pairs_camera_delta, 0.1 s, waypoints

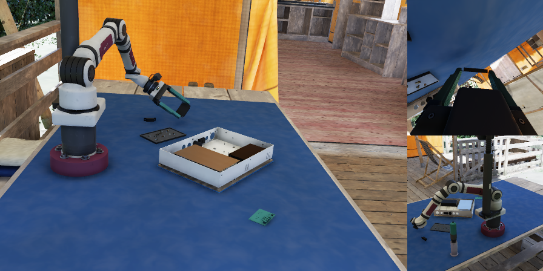R -87 -109 1679, 81 58 9, 48 -75 47, 65. Camera 557, 8 -93 -35

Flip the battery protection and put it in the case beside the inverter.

position x=-16 y=-6 z=+3 rotation rx=+10.4 ry=+8.5 rz=+3.7 grip=-6
